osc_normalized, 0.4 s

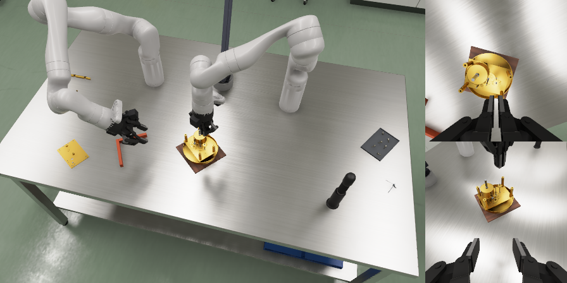R 489 -198 178, -27 62 -74, 93 36 -4, 51. L 414 24 174, -1 -1 -100, 44 90 -1, 6. Camera 1139 258 1235, -54 -15 -83, -25 97 -1

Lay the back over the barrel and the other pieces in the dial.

[0.057, -0.296, 0.059, -0.254, 0.155, -0.309, -0.19, 0.000, 0.000, 0.000, 0.000, 0.000, 0.000, 0.82]
